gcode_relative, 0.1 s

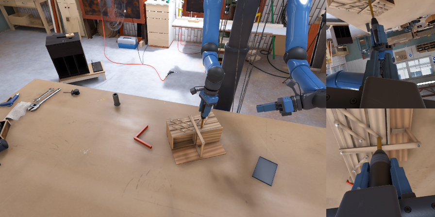R 598 -150 251, 8 -11 -99, 82 57 0, 33. L 631 91 359, -4 -88 -47, 88 -25 40, 10. Base. Camera 1379 -141 948, -72 -21 -67, -27 96 -1

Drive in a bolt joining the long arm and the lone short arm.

T1 G91 G1 X0.0 Y0.0 Z0.0 A0.0 B0.0 C0.0 S0.0
T2 G91 G1 X0.0 Y0.0 Z0.0 A0.0 B0.0 C0.0 S9.9
